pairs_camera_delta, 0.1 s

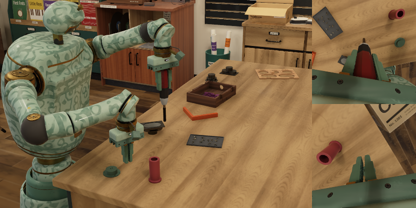R -97 187 1495, 0 91 42, -79 26 -55, 6. L 30 -68 1640, 4 92 38, -84 23 -49, 31. Base. Camera 855, -3 -93 -38

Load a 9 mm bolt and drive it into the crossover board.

R: position x=+1 y=-1 z=+1 rotation rx=-0.2 ry=-0.1 rz=+0.1 grip=+2 | L: position x=+1 y=-2 z=+1 rotation rx=-0.1 ry=+0.0 rz=+0.1 grip=-13 | base forward=+9 left=+56 turn_left=+3.3
